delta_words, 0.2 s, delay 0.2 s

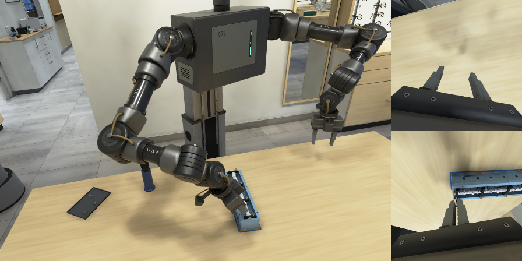R 111 639 576, 51 85 15, -32 2 95, 6. L 506 629 913, 0 100 0, 97 0 -25, 60. Base. Camera 744, -3 51 86, 100 7 0

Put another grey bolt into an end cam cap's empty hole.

R right 3 down 12 away 3 tipaway 1 cw 1 close 6 L right 0 B500500500
